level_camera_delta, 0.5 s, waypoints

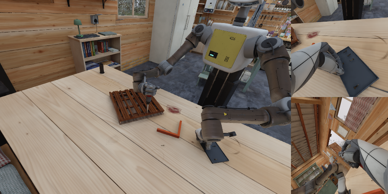R 121 373 621, 88 -20 -44, -48 -36 -80, 0, tips 25 82 121, 26 85 102, 6 45 77, -12 37 71. L 383 595 434, 32 94 -15, 1 -16 -99, 0, tips 19 -46 122, 20 -57 123, 7 -47 71, -11 -45 63. Base. Camera 605, 5 57 82, 100 -9 0

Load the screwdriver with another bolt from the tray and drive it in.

R499505501500500498501t503514488i500493499m500501496r500503495 L499485500500500500501t501495498i501504498m500499498r500499498 B500500500
